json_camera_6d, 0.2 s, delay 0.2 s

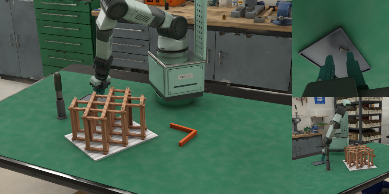R -245 -4 2209, -18 78 60, -76 27 -59, 25. Camera 896, -3 -92 -40
{"arm": {"position": [-0.245, -0.004, 2.209], "rotation": [0.618, 0.563, -0.549, -0.765, 0.268, -0.586], "gripper": 0.025}}

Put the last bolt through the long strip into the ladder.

{"arm": {"position": [-0.244, -0.004, 2.207], "rotation": [0.742, 0.608, -0.282, -0.560, 0.332, -0.759], "gripper": 0.025}}
